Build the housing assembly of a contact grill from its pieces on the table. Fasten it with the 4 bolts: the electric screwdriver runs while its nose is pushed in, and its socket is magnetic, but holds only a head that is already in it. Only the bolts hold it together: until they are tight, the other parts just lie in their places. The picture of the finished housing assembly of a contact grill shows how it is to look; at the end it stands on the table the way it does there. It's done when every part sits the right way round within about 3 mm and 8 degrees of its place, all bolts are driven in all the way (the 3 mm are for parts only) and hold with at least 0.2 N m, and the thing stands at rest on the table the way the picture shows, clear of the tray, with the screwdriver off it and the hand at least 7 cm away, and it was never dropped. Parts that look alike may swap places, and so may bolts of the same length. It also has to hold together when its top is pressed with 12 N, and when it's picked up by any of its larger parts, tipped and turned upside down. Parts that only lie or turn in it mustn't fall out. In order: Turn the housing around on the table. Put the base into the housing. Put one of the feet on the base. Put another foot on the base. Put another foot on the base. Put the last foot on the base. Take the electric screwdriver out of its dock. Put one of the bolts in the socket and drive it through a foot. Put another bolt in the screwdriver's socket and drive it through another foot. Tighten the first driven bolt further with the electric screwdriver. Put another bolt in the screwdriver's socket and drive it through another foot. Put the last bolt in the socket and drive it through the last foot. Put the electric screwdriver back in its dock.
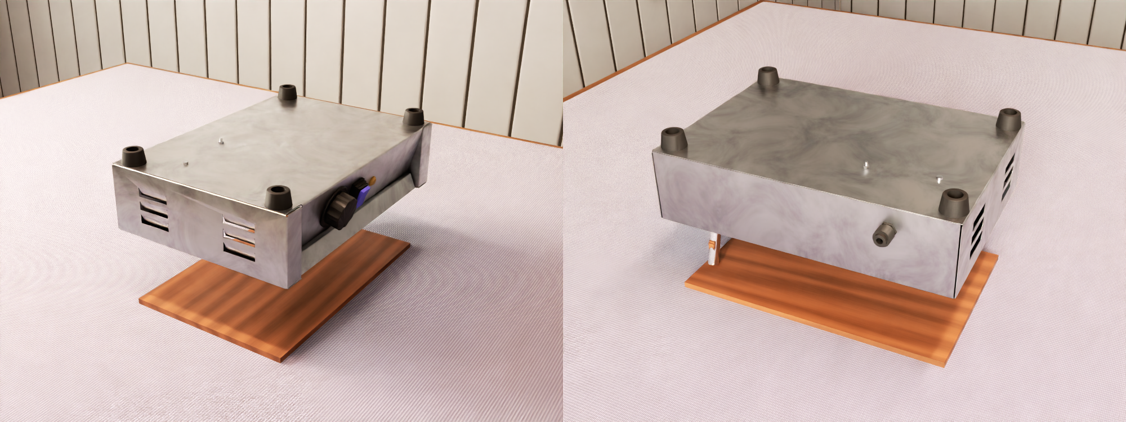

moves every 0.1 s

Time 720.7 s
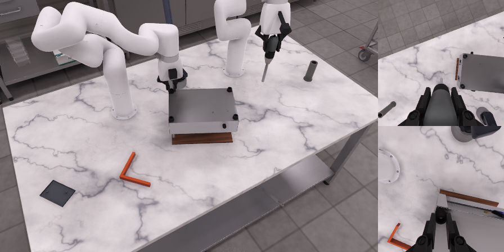C549 R479717496499600500596501528019e374638491 L577659487505596472401501485036e552625607

R500501500501494500500
R499501500501485500500
R499501500500479499500
R499503500500482500500
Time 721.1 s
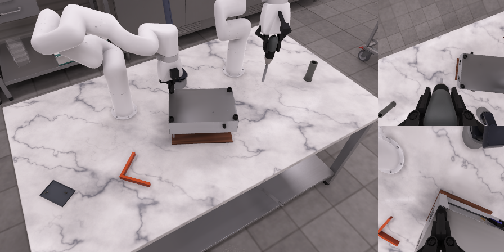C549 R479717496500600500587500548000e374639488 L577659487505596472401501485036e552625607

R500502500500491500500
R500500500500501500500
hold
hold
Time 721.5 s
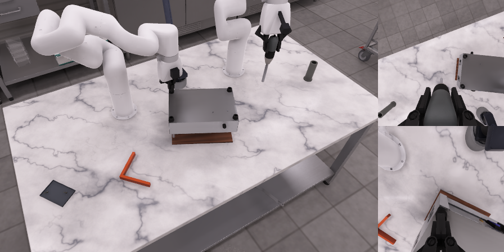C549 R479717496500600500587500550000e374639487 L577659487505596472401501485036e552625607

hold
hold
R500500500500500500533
hold
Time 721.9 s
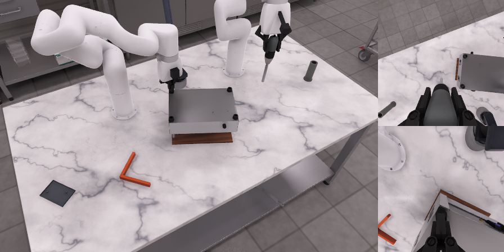C549 R479717496500600500587500550000e374639487 L577659487505596472401501485036e552625607

hold
hold
hold
hold
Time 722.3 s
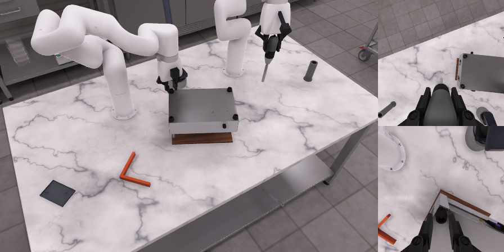C549 R479717496500600500587500550033e374639487 L577659487505596472401501485036e552625607

hold
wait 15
R500500500500501500500
R500500500500502500500
hold
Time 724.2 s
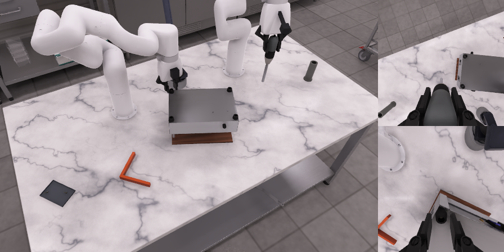C549 R479717496500600500587500549033e374639488 L577659487505596472401501485036e552625607

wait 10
R500500500500500500467
hold
hold
hold
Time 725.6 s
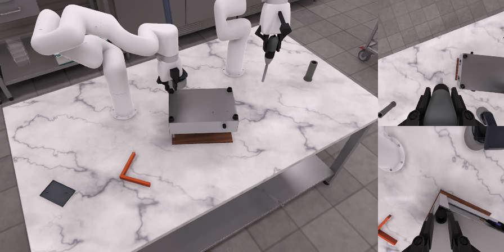C549 R479717496500600500587500548022e374639488 L577659487505596472401501485036e552625607

hold
hold
hold
hold
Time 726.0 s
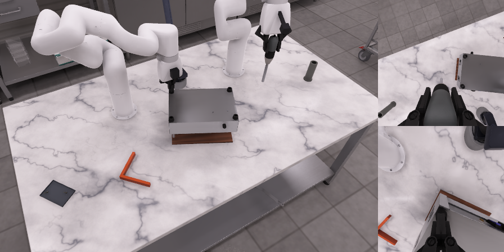C549 R479717496500600500587500548000e374639488 L577659487505596472401501485036e552625607

hold
hold
hold
hold
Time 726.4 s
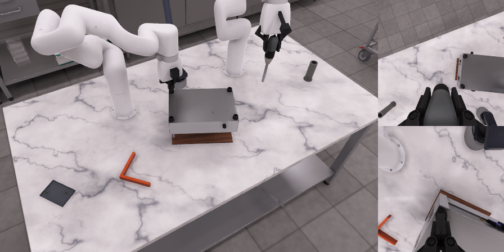C549 R479717496500600500587500548000e374639488 L577659487505596472401501485036e552625607

hold
hold
hold
hold
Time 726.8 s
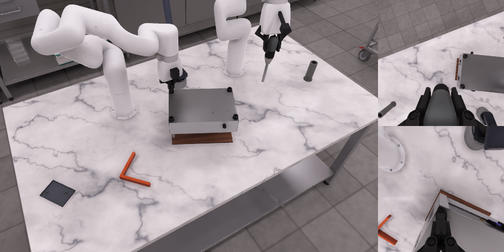C549 R479717496500600500587500548000e374639488 L577659487505596472401501485036e552625607

hold
hold
hold
hold
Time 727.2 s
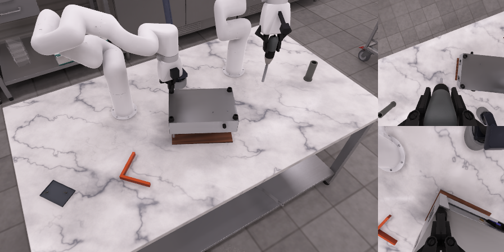C549 R479717496500600500587500548000e374639488 L577659487505596472401501485036e552625607

hold
hold
hold
hold
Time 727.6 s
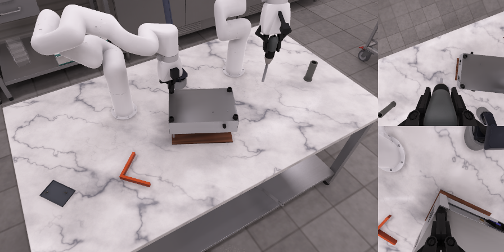C549 R479717496500600500587500548000e374639488 L577659487505596472401501485036e552625607

hold
hold
hold
hold
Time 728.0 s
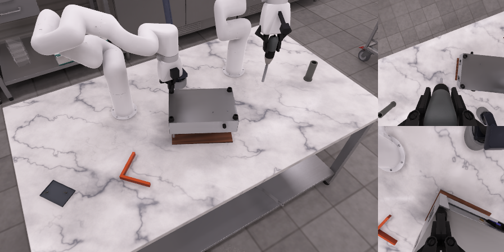C549 R479717496500600500587500548000e374639488 L577659487505596472401501485036e552625607

hold
R500500500500500500533
hold
hold
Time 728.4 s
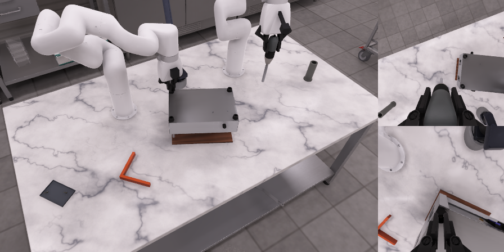C549 R479717496500600500588500548014e374639488 L577659487505596472401501485036e552625607

hold
hold
hold
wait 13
R500501500
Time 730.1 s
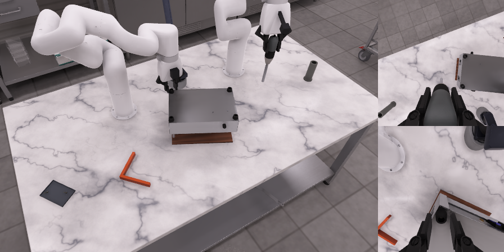C549 R479717496500600500587500548033e374639488 L577659487505596472401501485036e552625607

R500502500
hold
R500501500
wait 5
R500500500500500500467
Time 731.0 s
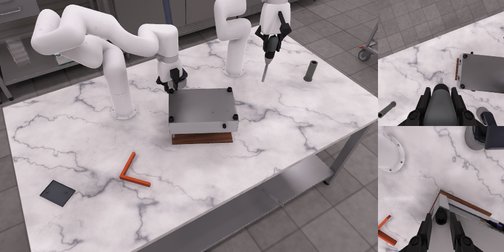C549 R479718496500600500587500548033e374639488 L577659487505596472401501485036e552625607

hold
hold
hold
hold
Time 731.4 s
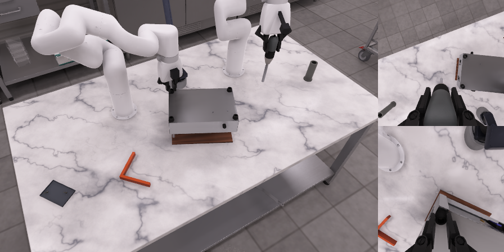C549 R479718496500600500587500548020e374639488 L577659487505596472401501485036e552625607

hold
R500500500
hold
hold
hold
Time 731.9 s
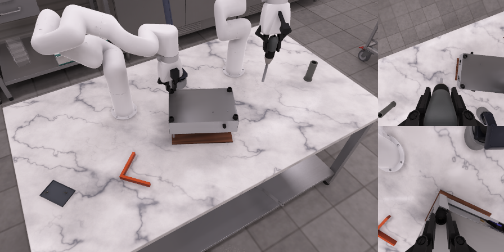C549 R479718496500600500587500548019e374639488 L577659487505596472401501485036e552625607

hold
hold
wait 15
R500500500500497500500
R500500500500494500500
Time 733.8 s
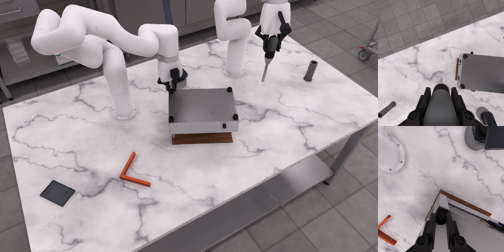C549 R479717496500600500587500549019e374639488 L577659487505596472401501485036e552625607

R500500500500492500500
R500500500500492500500
R500500500500492500500
R500500500500491500500
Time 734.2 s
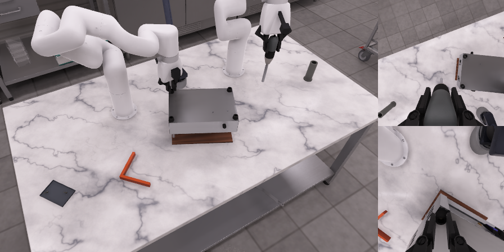C549 R479717496500600500581500558019e374640486 L577659487505596472401501485036e552625607

R500500500500491500500
R500501500500492500500
R500501500500492500500
R500501500500494500500
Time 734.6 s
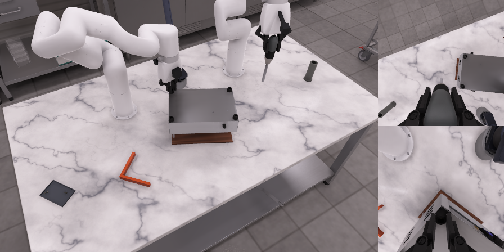C549 R479717496500600500575500566019e374640484 L577659487505596472401501485036e552625607

hold
hold
hold
R500501500500499500514e499494526
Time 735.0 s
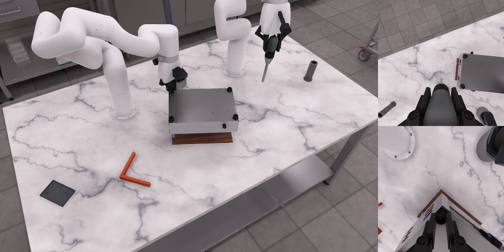C549 R479717496500600500572500569019e374640484 L577659487505596472401501485036e552625607

hold
hold
R500499500
hold
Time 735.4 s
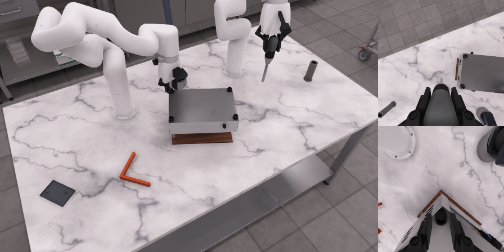C549 R479718496499600500572500570033e374638491 L577659487505596472401501485036e552625607

hold
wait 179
R500498499 L500499500500501500500
R501493499 L499498499500503500500
R501486499 L498498497500505500500
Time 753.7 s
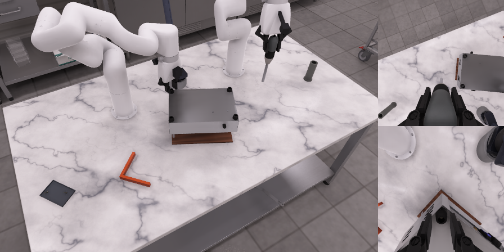C549 R479716496499600500572500569033e374638491 L577659487505596472401501487036e553625607

R501479500 L495498495500509500500
R501480500501501500500 L493499493500513500500
R501488500501503501500 L492499492500515500500
R502495498503505503500 L490500491500517500500
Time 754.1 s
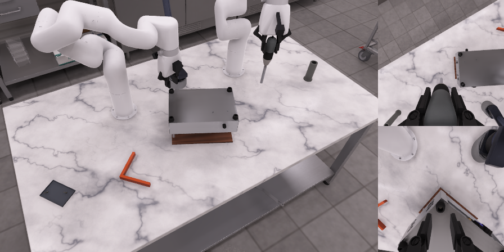C549 R480709496500600501573499569033e373639491 L575659485501596471400501501036e555625605

R505496495505508505500 L489502490500517500500
R508495492507511505500 L490502489500517500500
R508496490508513506500 L489501489500517501500
R510496489509515506500 L487502490500518501500
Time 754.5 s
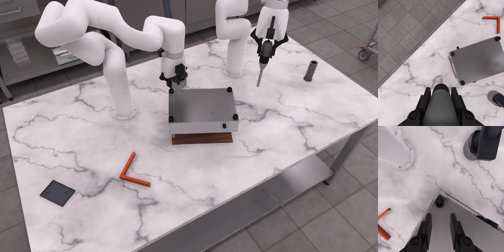C549 R482707494494599509581500558033e381633492 L570660480493596472404501527036e558623600

R512497489510514505500 L488503489499517500500
R513498489510514505491 L489504488500517500500
R513499487510515504500 L488505488500518500500
R513500488510514503500 L487503488500518500500
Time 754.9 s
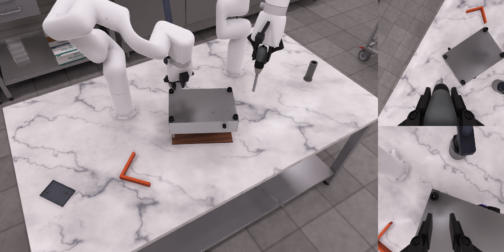C549 R488706488489596527593500536027e392628493 L564662475485596476416500554036e560622594

R514499487510514503500 L488504488500518500500
R515499488511515503500 L488505488500518500500
R515499487511515502500 L488505487500518501500
R515500486511515501500 L486506487500518500500
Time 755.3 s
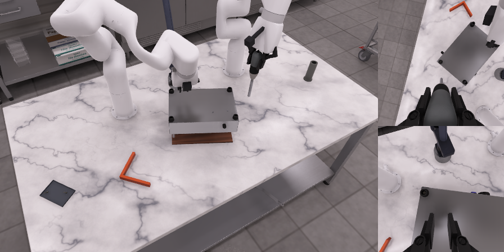C549 R494706483493590544599500515024e402625493 L559664469478596480434500575036e561622587

R516502485511514500500 L486507488500518500500
R516503484511514500500 L486505488499518500500
R516503485511514499500 L489505489500517500500
R517502485511514499500 L489507490500517500500
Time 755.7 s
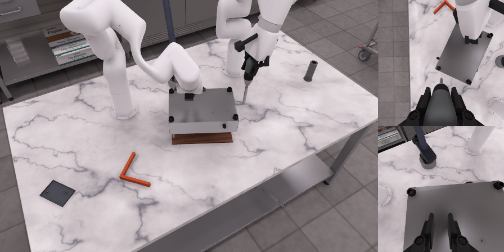C549 R501707477503581558600500494024e413623494 L554668464474596487456500590036e562622578

R517502485510514498500 L489507490500517500500
R516502485510514498500 L490508491500517500500
R516502484510515497500 L491507491500518500500
R517503485511515496500 L493505492500517501500
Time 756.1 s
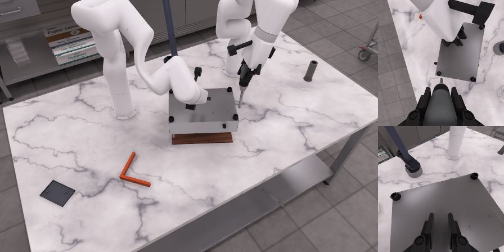C549 R509708470519571568596500473024e424623494 L549671460471596494481501598036e563624570

R517503485511515495500 L493506494500515500500
R516503486510515495500 L496506496500511500500
R517503485510515495500 L497504498500508500500
R518504486510514495500 L499501499500504500500
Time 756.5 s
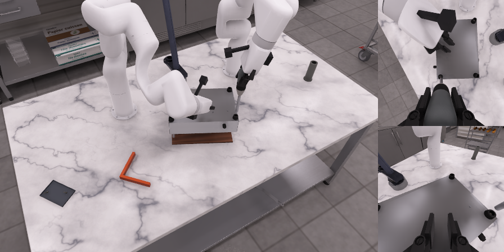C549 R516709464538558571588500453024e434624494 L547674458470596499499500600036e563625564

R517503487509514494500
R516502487508515493500
R516503488508515493500e513504499 L500499500
R517505489508514493500
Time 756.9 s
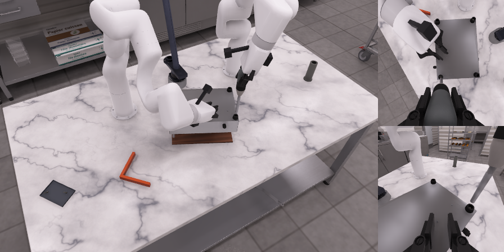C549 R524710458558545568576500435024e441626493 L547674458470596500500500600036e563625564

R517504489508514492500
R515504489508515491500
R514504492507515491500
R513503493506514492500
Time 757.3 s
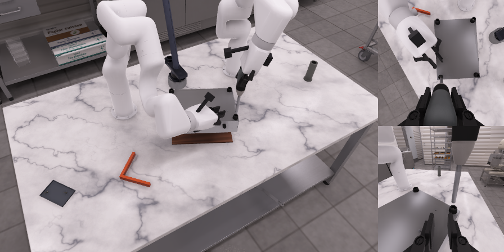C549 R531712454576530558561500421024e446628493 L547674458470596500500500600036e563625564

R512502494505513492500
R509502495504511493500
R506501497503507495500
R504500498502504497500 L500499500500501500500
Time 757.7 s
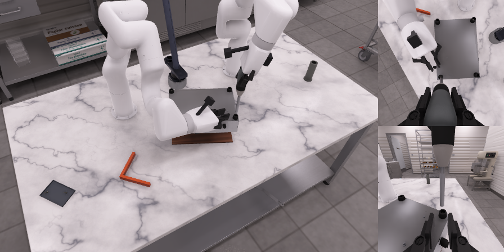C549 R534712451586520548549500413024e447628492 L547674458470596500500500600036e563625564

hold
hold
hold
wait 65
L500501499
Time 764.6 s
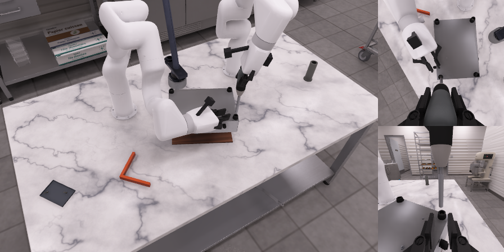C549 R535713451587518546547500412024e447629492 L547674458470596500501500600036e563625564

L499503498
L499504499
L499503499
L500503498
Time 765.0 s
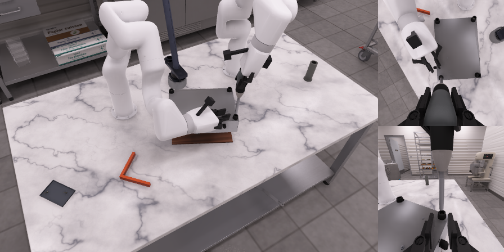C549 R535713451587518546547500412024e447629492 L546676457470596500501500600036e563625563

L500504498
L499504499
L499503500
L499502501
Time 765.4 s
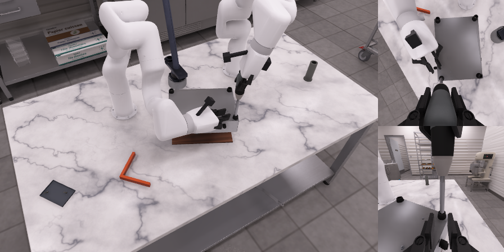C549 R535713451587518546547500412024e447629492 L546678457470596500501500600036e563626563

L500501501
L500501500
hold
L500501500
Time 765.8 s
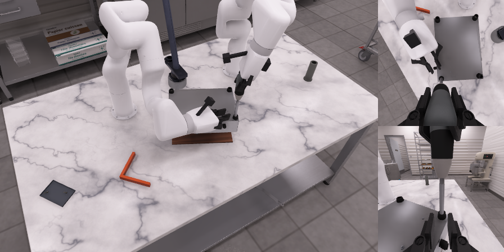C549 R535713451587518546547500412024e447629492 L546679457470596500501500600036e563625563

L500499500
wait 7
L501499500
L501500500
hold
hold
L500501501
L499501501
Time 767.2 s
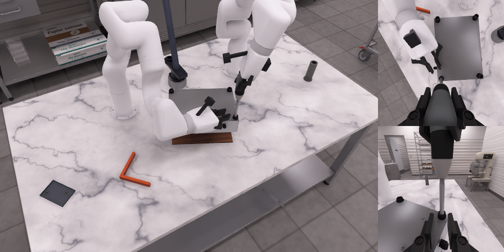C549 R535713451587518546547500412024e447629492 L546679457470595500501501600036e563625564

L499501500
L500500499
L501500499
L502500499
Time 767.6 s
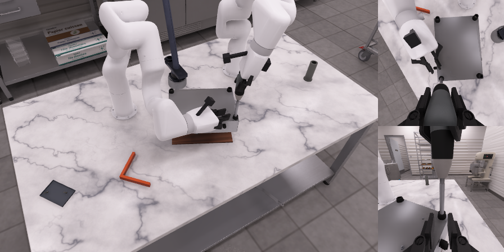C549 R535713451587518546547500412024e447629492 L546679457470596500501500600036e563625563

L502500500
L501500501
L499499501
L498498501
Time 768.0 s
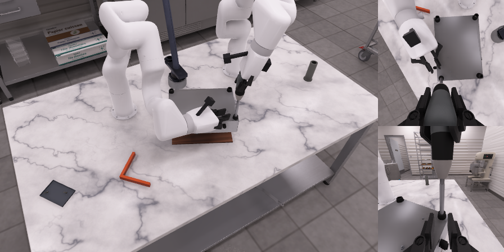C549 R535713451587518546547500412024e447629492 L546679457470596500501500600036e563625564

hold
L500499499
hold
L500500498
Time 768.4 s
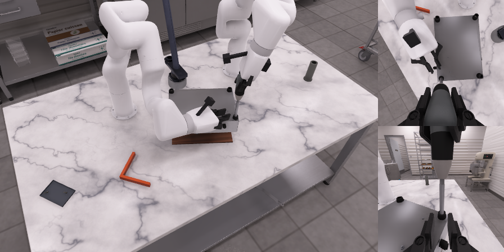C549 R535713451587518546547500412024e447629492 L546679457471596500501500600036e563625563

hold
L501500500
L501500501
L500500501
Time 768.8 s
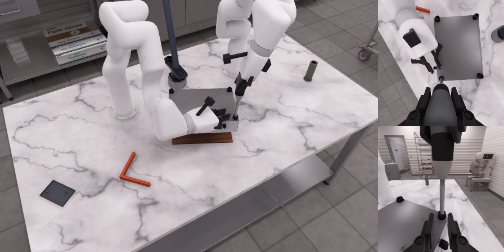C549 R535713451587518546547500412024e447629492 L546679457470595500501500600036e563625563

hold
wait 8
L501501500
hold
L501502500
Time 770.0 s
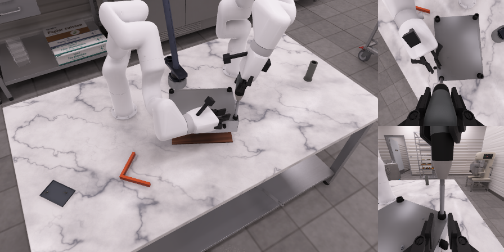C549 R535713451587518546547500412024e447629492 L546679457470595500501500600036e563625564

L500499500
hold
hold
hold
